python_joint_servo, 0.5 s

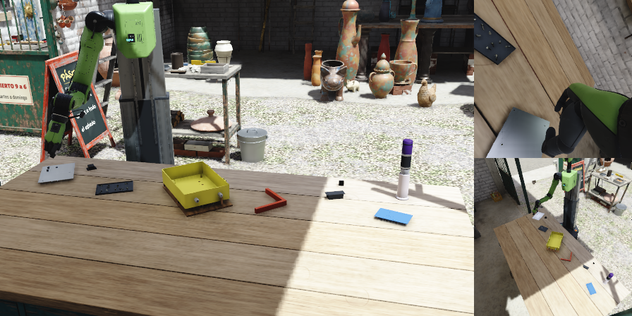R joints 12 20 90 -80 2, 497 -350 883, -26 -28 -93, 96 -18 -22, 21, tips 17 21 106, 17 72 108, 6 43 74, -10 40 66. Torso joints 825. Base. Camera 2491 176 1590, -92 11 -37, 13 99 -3
arm.servo_j([0.201, 0.340, 1.579, -1.393, 0.039])
arm.gripper.move(0.021)
arm.move_thumb(0.017, 0.021, 0.106)
arm.move_index(0.017, 0.072, 0.108)
arm.move_middle(0.006, 0.043, 0.074)
arm.move_ring(-0.010, 0.040, 0.066)
torso.move(0.825)
base.move(0.000, 0.000, 0.000)

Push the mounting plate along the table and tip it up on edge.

arm.servo_j([0.324, 0.315, 1.322, -1.387, -0.336])
arm.move_thumb(0.016, 0.022, 0.107)
